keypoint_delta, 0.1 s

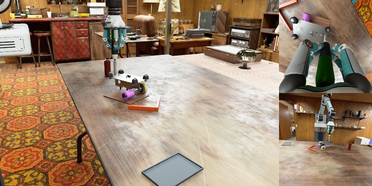R -120 199 1188, -1 100 -2, -23 1 97, 24, tips 0 -23 146, 20 6 144, 4 18 145, -16 9 146, -14 -16 145. Base. Camera 437, 0 35 94, 100 0 0

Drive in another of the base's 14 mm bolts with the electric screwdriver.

R499506499496500515502499485t502517490i474486488m500479491r522486485l515527486 B500500500
